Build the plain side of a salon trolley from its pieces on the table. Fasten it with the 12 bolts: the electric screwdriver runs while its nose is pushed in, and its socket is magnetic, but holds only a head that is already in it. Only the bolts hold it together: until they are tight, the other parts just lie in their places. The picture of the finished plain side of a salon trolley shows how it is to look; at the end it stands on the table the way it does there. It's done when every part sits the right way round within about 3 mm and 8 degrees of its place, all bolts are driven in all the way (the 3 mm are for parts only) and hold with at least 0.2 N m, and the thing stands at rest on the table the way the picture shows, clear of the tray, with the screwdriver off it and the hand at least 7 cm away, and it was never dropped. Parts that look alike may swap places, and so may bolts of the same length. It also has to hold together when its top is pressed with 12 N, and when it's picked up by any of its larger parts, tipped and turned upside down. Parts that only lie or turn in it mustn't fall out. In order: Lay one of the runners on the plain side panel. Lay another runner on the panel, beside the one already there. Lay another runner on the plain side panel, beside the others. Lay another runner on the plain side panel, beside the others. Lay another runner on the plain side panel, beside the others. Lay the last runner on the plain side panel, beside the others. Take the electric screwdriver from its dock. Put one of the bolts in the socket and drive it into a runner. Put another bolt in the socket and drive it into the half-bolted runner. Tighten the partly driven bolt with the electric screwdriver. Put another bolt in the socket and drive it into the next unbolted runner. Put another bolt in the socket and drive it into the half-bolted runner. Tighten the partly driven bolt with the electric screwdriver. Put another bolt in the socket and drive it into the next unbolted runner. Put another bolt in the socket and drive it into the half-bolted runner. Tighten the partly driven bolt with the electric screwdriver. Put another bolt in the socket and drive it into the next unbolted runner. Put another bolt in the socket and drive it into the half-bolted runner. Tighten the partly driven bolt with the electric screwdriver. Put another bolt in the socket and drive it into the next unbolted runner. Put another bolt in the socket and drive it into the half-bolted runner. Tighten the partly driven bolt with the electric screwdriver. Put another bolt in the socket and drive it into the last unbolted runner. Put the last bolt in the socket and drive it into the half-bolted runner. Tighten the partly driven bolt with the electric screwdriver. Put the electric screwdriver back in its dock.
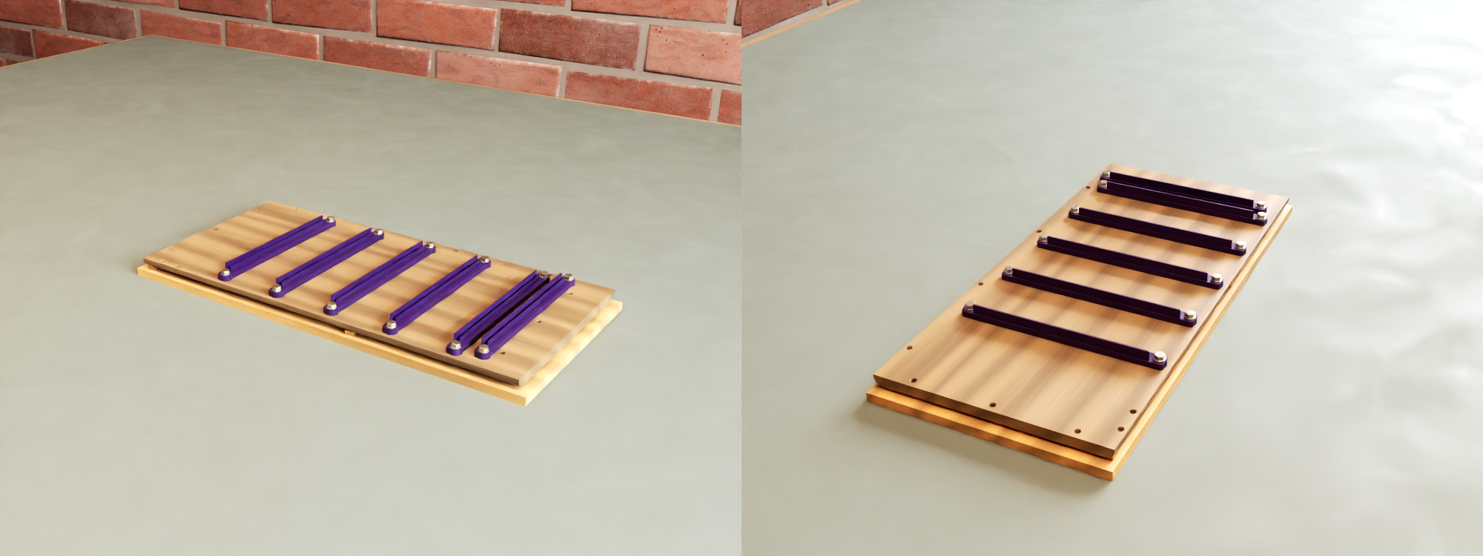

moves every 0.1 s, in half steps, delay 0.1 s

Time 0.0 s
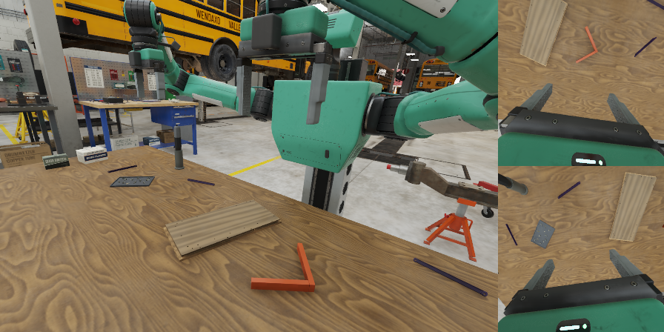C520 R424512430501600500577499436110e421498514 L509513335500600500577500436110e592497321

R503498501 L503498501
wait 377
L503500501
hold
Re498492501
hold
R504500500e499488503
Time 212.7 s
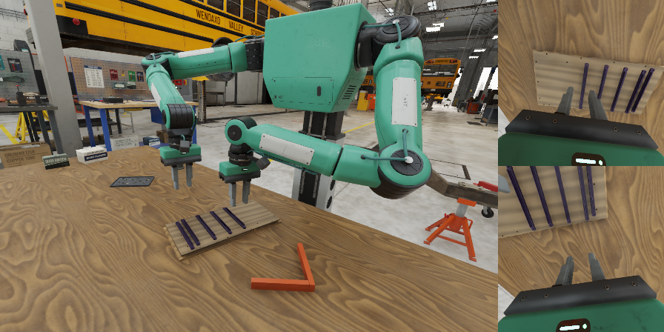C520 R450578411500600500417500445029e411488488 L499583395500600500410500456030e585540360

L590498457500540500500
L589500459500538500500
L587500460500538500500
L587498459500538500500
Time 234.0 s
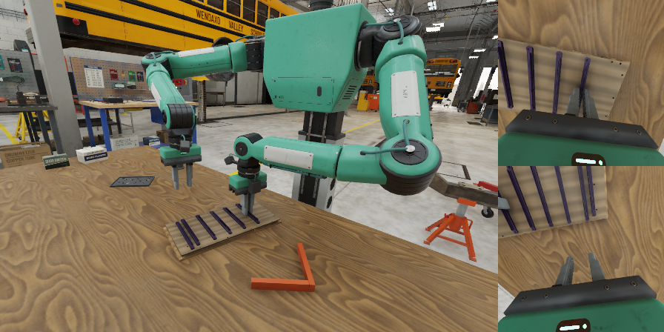C520 R450578411500600500417500445029e411487488 L501596406501600500583499555008e580536356

hold
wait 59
L502500499500500500514
hold
hold
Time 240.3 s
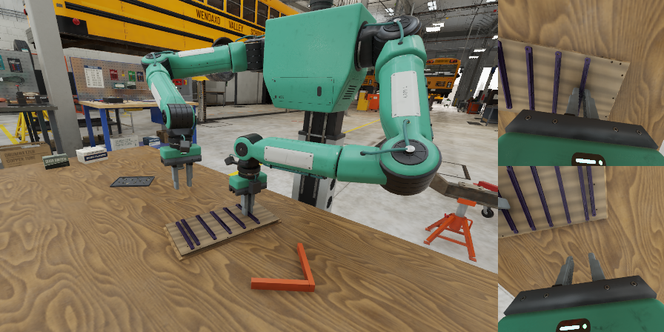C520 R450578411500600500417500445029e411487488 L501597406501600500583499555020e580536356

hold
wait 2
L501490502
L501478502
L503462501
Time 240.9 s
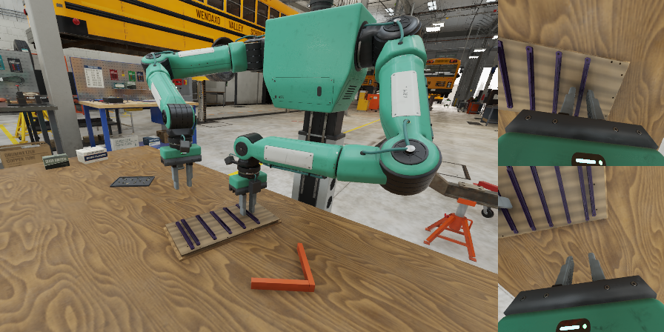C520 R450578411500600500417500445029e411487488 L501596406501600500583499555022e580536356

L504444498
L502444499500500500508
L503458501
L496474495
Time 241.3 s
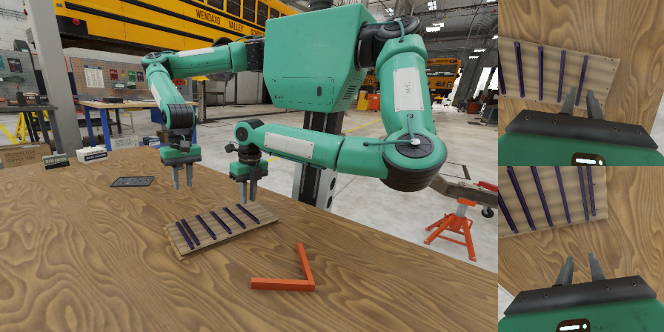C520 R450578411500600500417500445029e411487488 L501585406501600500583499556022e579532354

L488490484
L476498467
L464500453
L464498453
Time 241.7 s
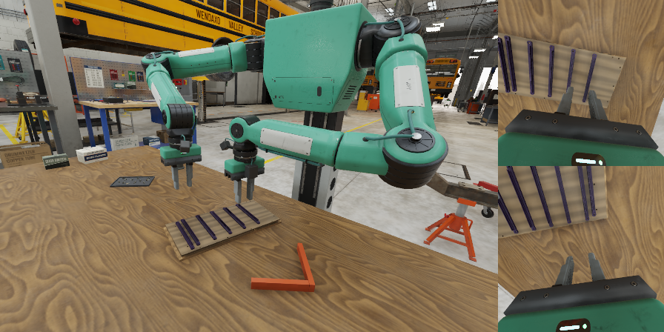C520 R450578411500600500417500445029e411487488 L497583400501600500583499555030e577530352

L474498468
L486498485
hold
L502498499
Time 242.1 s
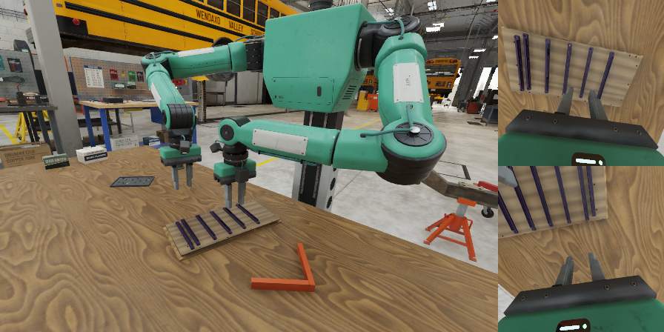C520 R450578411500600500417500445029e411487488 L492583394501600500583499556030e574527351

hold
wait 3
B500498500
B499492500
L501498502 B497483500
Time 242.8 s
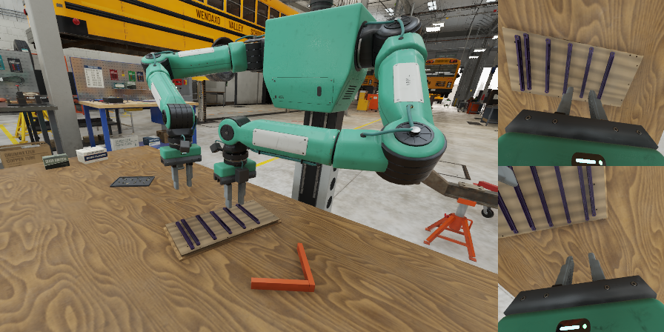C520 R450578411500600500417500445029e410487488 L492583394501600500583499556030e574527351

B496475500
B495467500
B494459500
B494452500
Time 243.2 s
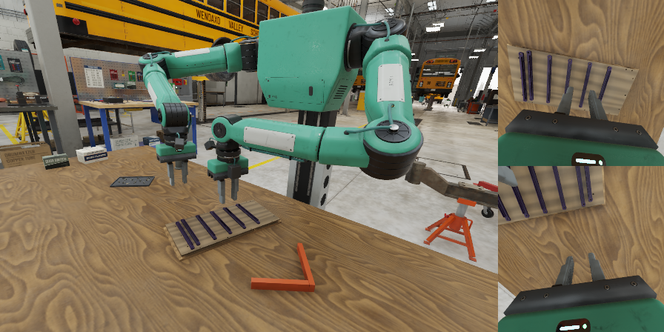C520 R441578421499600500417500445029e400487499 L483583404501600501583499555030e564527363

B493447500
B492442500
B491437500
B491434500
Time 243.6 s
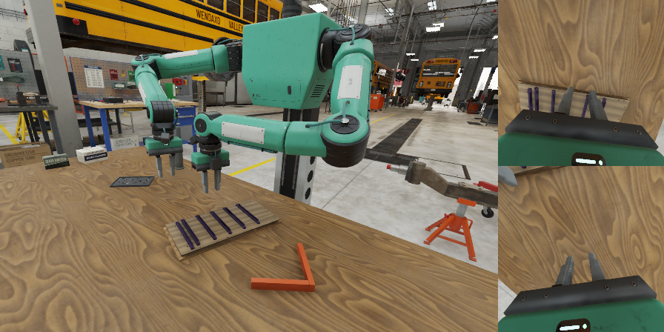C520 R427578436500600500417500445029e388487513 L469583419501600500583499556030e551527377

B490433500
B490432500
B490433500
B491434500
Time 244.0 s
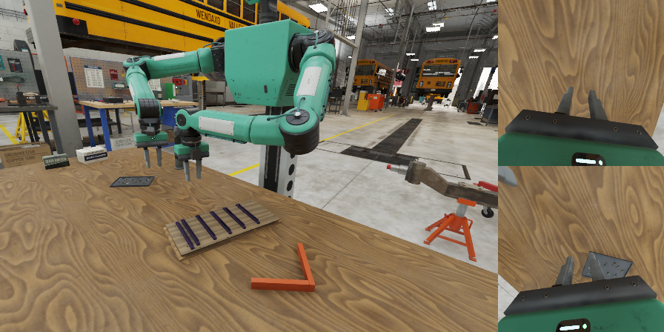C520 R407578459500600500417500445029e368487535 L449583442501600500583499556030e531527399

B491437499
B492441499
B492446500
B493451500
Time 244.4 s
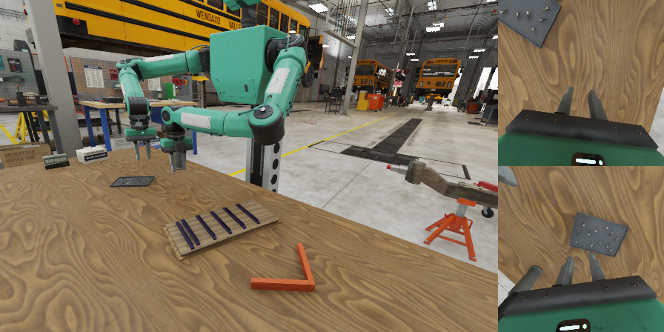C520 R386578483500600500417500445029e345487561 L428583466501600500583499555030e508527424

B494458500
B495466500
B496473500
B498481500
